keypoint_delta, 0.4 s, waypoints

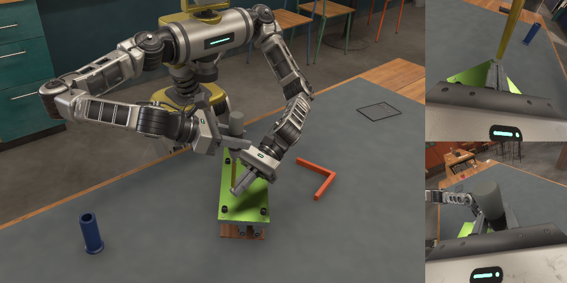R 72 502 704, 92 34 18, 19 0 -98, 33. L 64 667 710, -66 43 -61, -68 0 74, 2. Base. Camera 785, 0 59 81, 100 -1 0

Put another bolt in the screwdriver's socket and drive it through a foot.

R500499500502501490498501510 L497499498504500496498500502 B500500500
